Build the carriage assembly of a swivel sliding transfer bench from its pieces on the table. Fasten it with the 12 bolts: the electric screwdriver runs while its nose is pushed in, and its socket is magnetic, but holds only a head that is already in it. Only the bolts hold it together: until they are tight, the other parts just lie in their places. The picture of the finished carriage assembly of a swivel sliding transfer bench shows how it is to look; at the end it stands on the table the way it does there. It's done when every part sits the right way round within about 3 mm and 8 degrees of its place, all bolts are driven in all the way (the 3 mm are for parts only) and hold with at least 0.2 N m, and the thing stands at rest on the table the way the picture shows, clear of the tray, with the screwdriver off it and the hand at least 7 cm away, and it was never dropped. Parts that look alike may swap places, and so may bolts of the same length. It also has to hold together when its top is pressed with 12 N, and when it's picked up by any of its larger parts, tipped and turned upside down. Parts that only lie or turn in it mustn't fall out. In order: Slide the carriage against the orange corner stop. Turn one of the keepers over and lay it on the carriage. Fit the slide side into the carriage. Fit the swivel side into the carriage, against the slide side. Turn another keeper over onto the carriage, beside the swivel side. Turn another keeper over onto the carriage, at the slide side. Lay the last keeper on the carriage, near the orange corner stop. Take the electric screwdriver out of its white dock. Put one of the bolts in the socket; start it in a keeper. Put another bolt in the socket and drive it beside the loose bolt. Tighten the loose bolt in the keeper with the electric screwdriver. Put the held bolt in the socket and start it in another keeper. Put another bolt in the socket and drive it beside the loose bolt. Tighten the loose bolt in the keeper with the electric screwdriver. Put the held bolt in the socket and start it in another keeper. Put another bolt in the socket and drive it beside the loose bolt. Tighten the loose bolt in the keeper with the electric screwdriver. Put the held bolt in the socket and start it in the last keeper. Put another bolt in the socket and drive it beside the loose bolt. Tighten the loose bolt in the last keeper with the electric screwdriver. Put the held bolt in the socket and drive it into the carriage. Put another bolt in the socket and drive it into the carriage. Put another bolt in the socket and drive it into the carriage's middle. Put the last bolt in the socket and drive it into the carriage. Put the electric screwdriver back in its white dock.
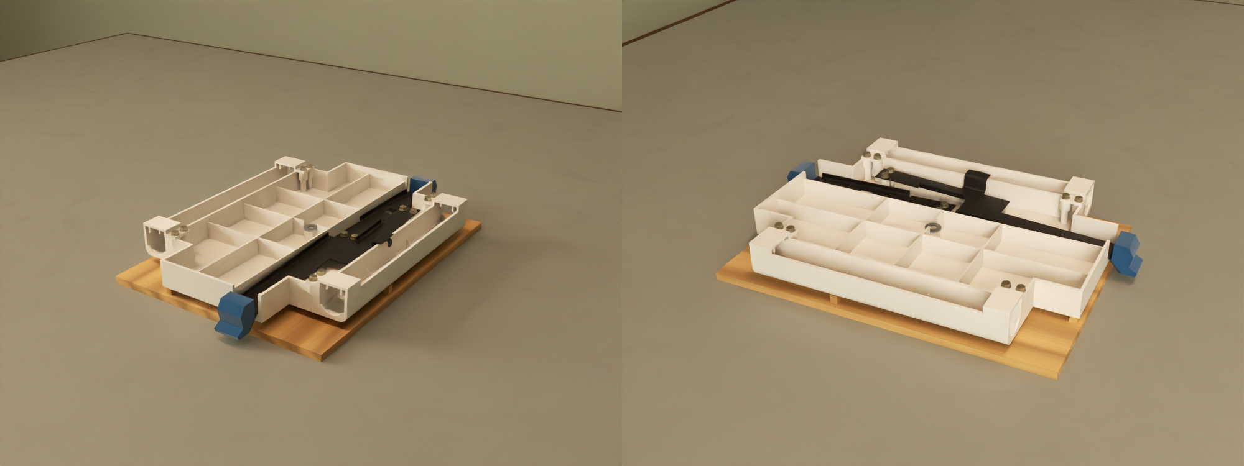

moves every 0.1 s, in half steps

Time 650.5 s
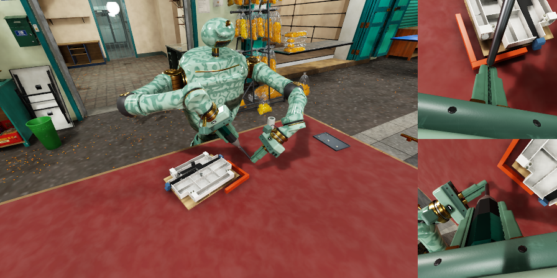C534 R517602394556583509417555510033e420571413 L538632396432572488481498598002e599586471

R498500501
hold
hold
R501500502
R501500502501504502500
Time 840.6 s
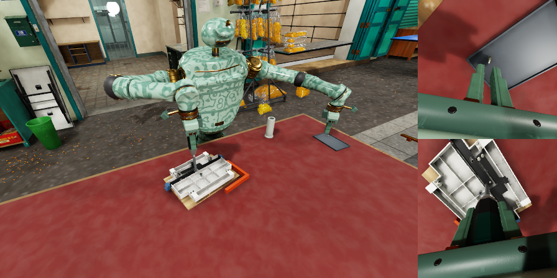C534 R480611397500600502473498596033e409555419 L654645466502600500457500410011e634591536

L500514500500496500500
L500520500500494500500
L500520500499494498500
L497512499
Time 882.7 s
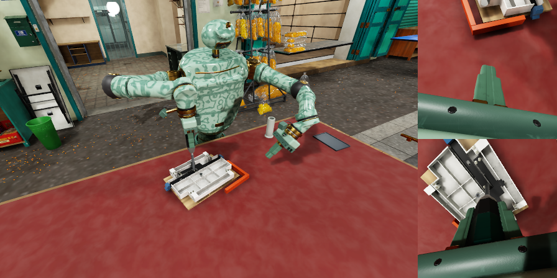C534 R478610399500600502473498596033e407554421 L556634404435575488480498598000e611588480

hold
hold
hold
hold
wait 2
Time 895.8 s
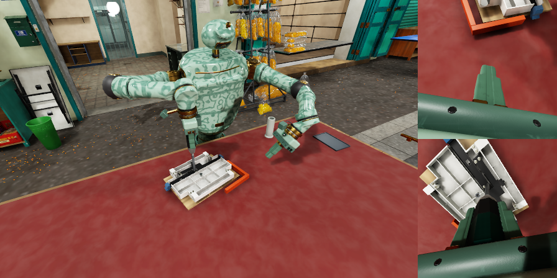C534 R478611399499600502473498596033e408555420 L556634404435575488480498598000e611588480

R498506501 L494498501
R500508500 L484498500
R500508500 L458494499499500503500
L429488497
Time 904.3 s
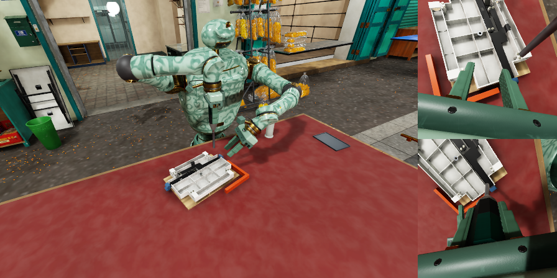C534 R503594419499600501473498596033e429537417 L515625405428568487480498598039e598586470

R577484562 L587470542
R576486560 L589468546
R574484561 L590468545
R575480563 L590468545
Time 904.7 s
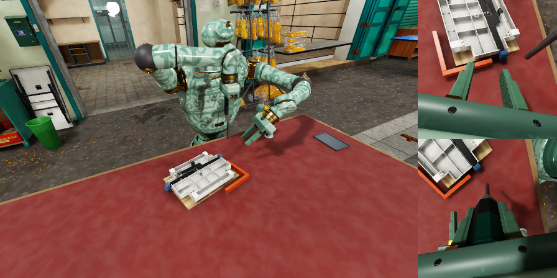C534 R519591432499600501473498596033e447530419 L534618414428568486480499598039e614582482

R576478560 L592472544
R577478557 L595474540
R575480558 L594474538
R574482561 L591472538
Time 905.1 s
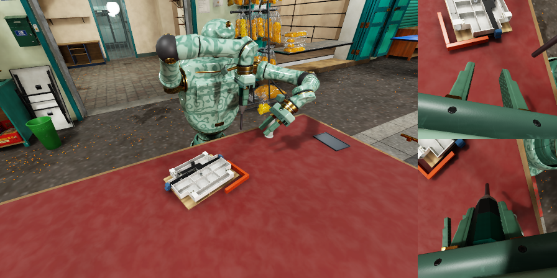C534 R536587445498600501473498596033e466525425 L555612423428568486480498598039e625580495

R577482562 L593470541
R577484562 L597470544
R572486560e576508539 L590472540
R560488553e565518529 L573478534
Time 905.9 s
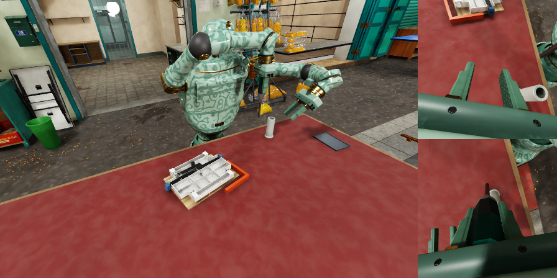C534 R560583465499600501473498596033e491526438 L583603436428568487480498598039e633575514

hold
hold
hold
B500501500
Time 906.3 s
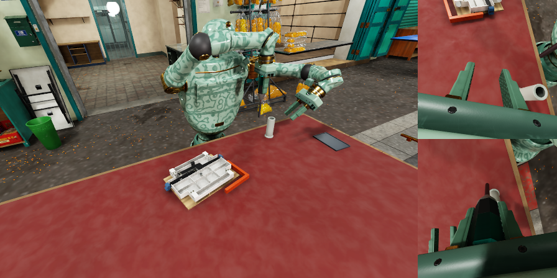C534 R560583465499600502473498596033e491526438 L583603436428568487481498598039e633575514

B500508500
B500520500
B501531500
B501537500
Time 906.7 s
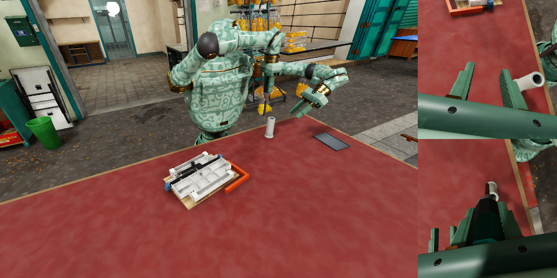C534 R569583469499600502473498596033e498526441 L593603440428568487481498598039e641575517

B500536500
B500528500
B500515500
hold
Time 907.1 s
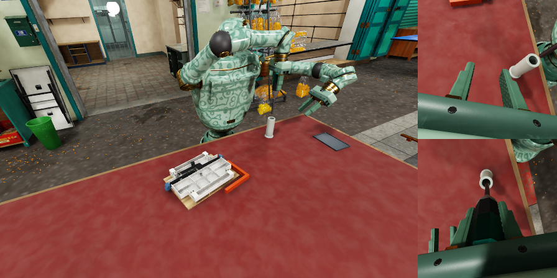C534 R579583473499600501473498596033e509526446 L602603444428568487480498598039e651575522

hold
hold
hold
hold
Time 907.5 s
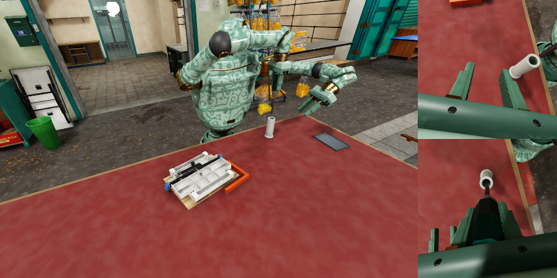C534 R578583473499600502473498596033e509526446 L602603444428568487481498598039e652575522

hold
hold
hold
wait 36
R498500501
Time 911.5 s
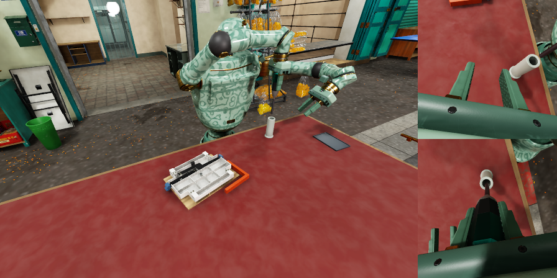C534 R578583473499600502473498596033e509526446 L602603444428568487481498598039e652575522

R498504501
R498512501
R498518501
R497524499
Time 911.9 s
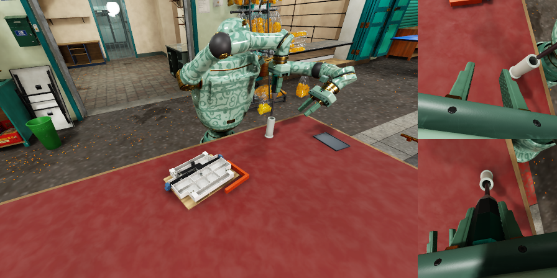C534 R578586473499600502473498596033e510528445 L602603444428568487481498598039e652575522

R498530497
R499538498
R497544499
R498554501
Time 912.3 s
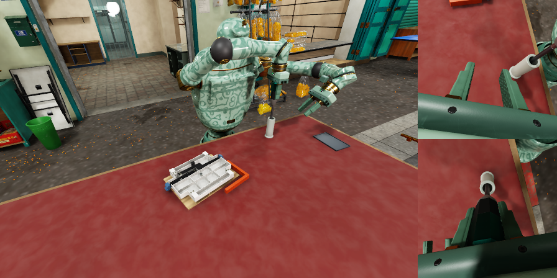C534 R578595472499600502473498596033e511532442 L602603444428568487481498598039e652575522

R498560501
R498558501
R501552502
R502542503
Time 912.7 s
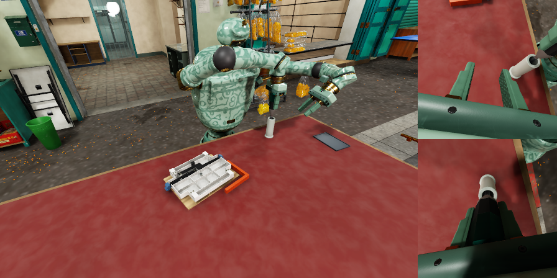C534 R578609472499600502473498596033e513539439 L602603444428568487480498598039e652575522

R500532504
R499522503
R498514501
R498510501
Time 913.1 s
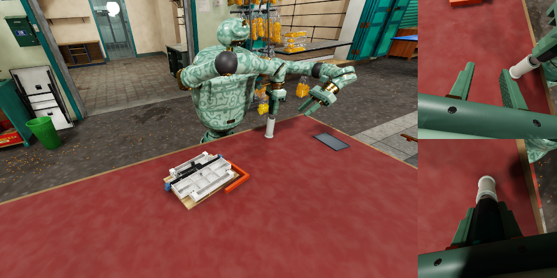C534 R578615473499600502473498596033e514543439 L602603444428568487481498598039e652575522

R498508501
R498504501500500500500
hold
R497500502
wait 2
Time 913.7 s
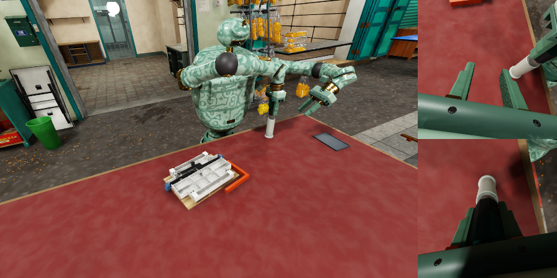C534 R579616473500600501473499596033e515543438 L602603444428568487481498598039e652575522

hold
hold
hold
R496502500500500500523
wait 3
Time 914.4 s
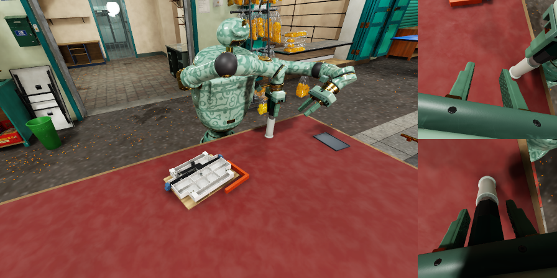C534 R578617472500600501473499596056e514544438 L602603444428568487481498598039e651575522

R501494502
R498486501
R497470502
R498452504
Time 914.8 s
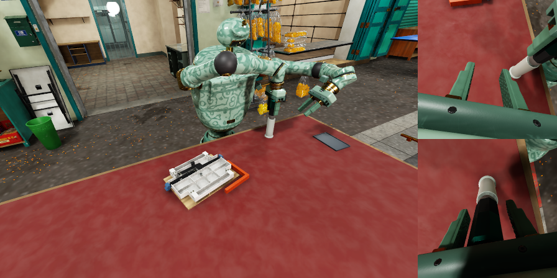C534 R578615472500600501473499596056e514542438 L602603444428568487481498598039e651575522

R499438503
R498430501
R498430501
R498438501
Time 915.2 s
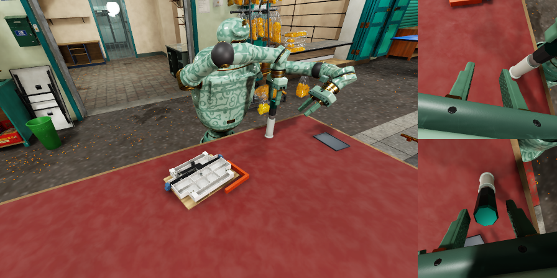C534 R578599473500600501473499596056e511534441 L602603444428568487481498598039e651575522

R500454500
R500470500
R500484500
hold
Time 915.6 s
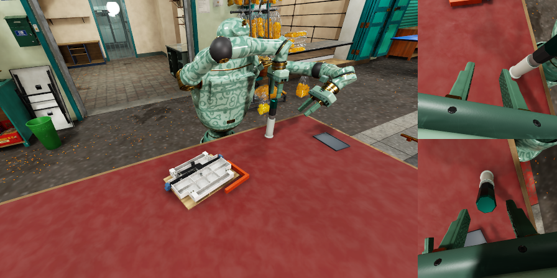C534 R578591473500600501473499596056e510531443 L602603444428568487481498598039e651575522

hold
hold
hold
hold
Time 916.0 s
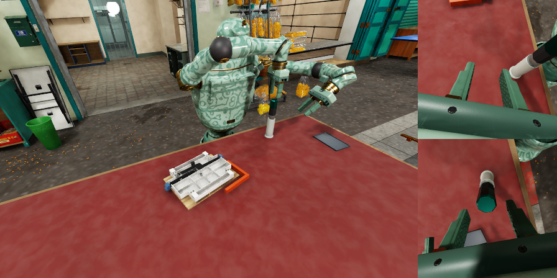C534 R578591473500600501473499596056e510531443 L602603444428568487481498598039e651575522

hold
hold
hold
hold
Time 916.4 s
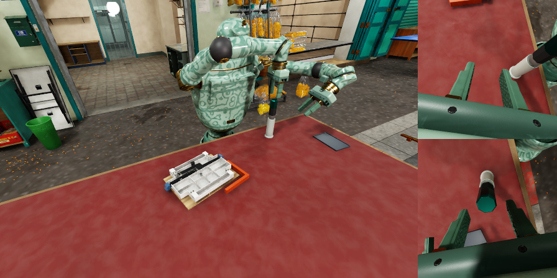C534 R578591473500600501473499596056e510531443 L602603444428568487481498598039e651575522

done
